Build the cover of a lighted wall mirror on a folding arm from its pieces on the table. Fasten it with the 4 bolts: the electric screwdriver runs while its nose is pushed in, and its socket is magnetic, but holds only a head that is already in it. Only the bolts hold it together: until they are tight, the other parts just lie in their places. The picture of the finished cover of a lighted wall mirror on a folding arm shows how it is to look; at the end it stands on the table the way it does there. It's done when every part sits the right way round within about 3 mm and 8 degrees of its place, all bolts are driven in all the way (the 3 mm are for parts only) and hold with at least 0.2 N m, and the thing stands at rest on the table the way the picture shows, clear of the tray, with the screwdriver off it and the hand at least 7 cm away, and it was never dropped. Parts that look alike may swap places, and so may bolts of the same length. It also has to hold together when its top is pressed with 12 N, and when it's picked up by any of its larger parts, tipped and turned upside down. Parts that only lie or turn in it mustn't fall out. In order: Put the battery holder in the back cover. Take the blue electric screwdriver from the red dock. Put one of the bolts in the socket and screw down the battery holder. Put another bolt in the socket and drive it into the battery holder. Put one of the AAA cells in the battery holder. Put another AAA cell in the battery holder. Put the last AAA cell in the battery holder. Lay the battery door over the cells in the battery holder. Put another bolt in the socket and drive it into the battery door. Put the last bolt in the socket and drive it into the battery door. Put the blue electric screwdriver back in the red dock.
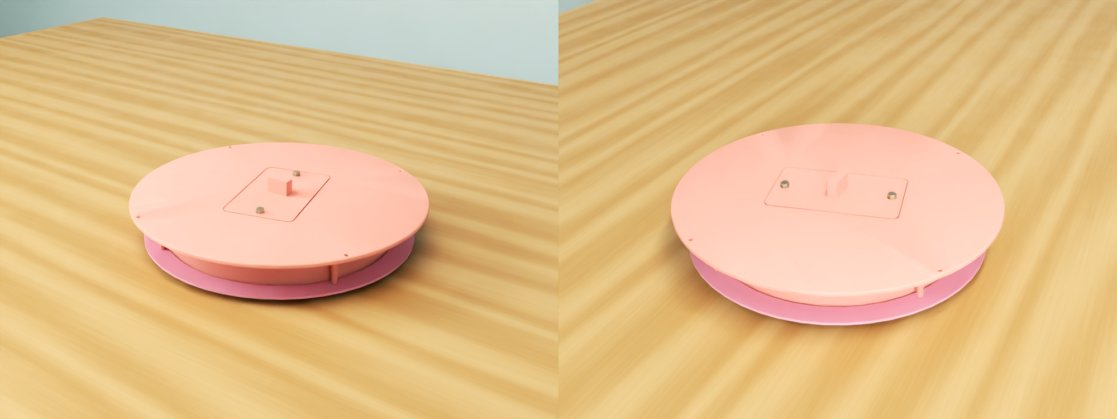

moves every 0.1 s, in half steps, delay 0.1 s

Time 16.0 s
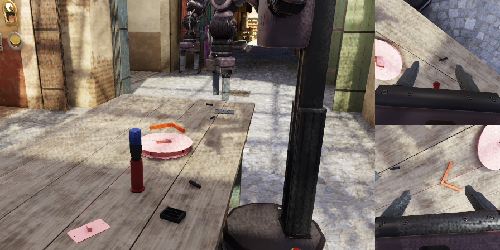C517 R501561658500600501437501423110e537447710 L526565509500600501533501406072e587453498

R506538599500556500500e520578599 L525568427498466499500
R502536598500556500500e531580591 L526568426500466500500
R504536599502556501500e539580584 L528566427499464502500
R507536601502558501500e545570572 L531566426497466501500
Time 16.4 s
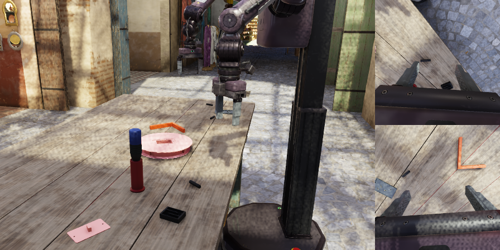C517 R502569679501600500410501457110e545464732 L531581493500600501557501418072e586461496

R507538601500558500500e548558559 L531566426498466499500
R504538598500556500500 L530566427500466500500
R505536589502550501500e541538533 L530566427499466502500
R505532575502544501500 L527566428499466502500
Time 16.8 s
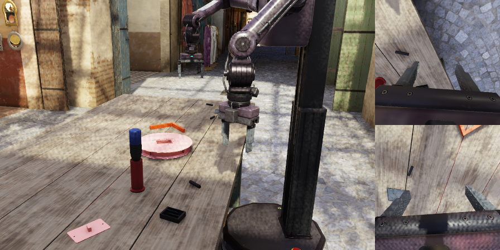C517 R503578701501600501400501499110e556474743 L537596476500600501576501435072e585472493

R504522556500534500500 L525564427497466501500
R503512538500522500500 L527566424498466499500
R503508520500512500500 L525562432500468500500
R501502507 L522550442499472502500
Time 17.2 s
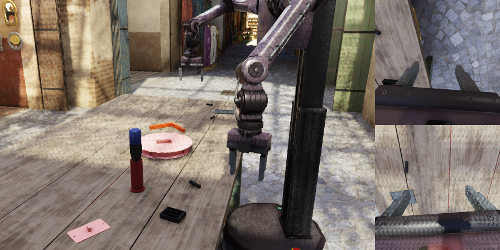C517 R504582712501600501402501521110e560478745 L542611459500600501590500457072e583489493

L518536458497480501500
L512524473498486499500
L507512488
L504502497
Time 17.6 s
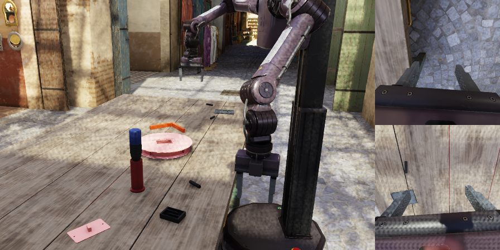C517 R504583712501600501402501522110e560478745 L545619450500600500596500471072e582499494

L502498501
R504498502
hold
B502502497
B509509485
